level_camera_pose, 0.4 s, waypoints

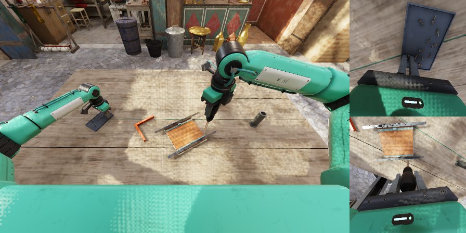R 148 370 315, 0 100 0, 81 -1 59, 38. L -439 625 488, 0 100 0, -87 0 49, 8. Base. Head 0 52. Camera 640, 0 79 61, 100 0 0
R537593329500600500581499559038 L390656372500600500413500549008 B500500500 E500500

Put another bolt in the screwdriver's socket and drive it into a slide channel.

R537592329500600500581499559028 L390656372500600500413500549003
